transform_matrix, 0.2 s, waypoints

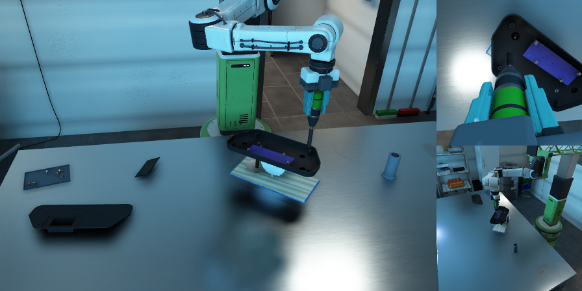R 779 64 308, 0 0 -100, 8 -100 0, 36. Base. Camera 1739 -352 844, -83 12 -55, 14 99 0
matrix: 0.996 0.084 0.003 0.779 0.084 -0.996 0.002 0.064 0.003 -0.002 -1.000 0.308; gripper: 0.036
base: 0.000 0.000 0.000

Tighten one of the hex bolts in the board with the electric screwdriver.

matrix: 1.000 0.015 0.001 0.784 0.015 -1.000 0.003 0.022 0.002 -0.003 -1.000 0.307; gripper: 0.000
base: 0.000 0.001 0.000
